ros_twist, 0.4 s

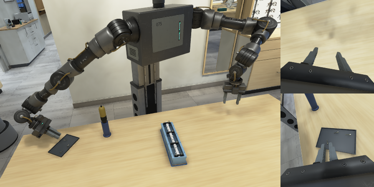R -25 -676 45, 37 60 -71, 84 -55 -3, 12. L 401 268 116, 0 0 -100, 73 68 0, 60. Base. Camera 904 -647 744, -75 43 -51, 53 84 -7

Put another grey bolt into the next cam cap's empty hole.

right_twist: {linear: {x: -0.008, y: -0.003, z: -0.014}, angular: {x: -0.03, y: -0.04, z: 0.04}}
right_gripper: {position: 0.012}
left_twist: {linear: {x: 0.000, y: 0.000, z: 0.000}, angular: {x: 0.00, y: 0.00, z: 0.00}}
left_gripper: {position: 0.060}
cmd_vel: {linear: {x: 0.000, y: 0.000}, angular: {z: 0.000}}
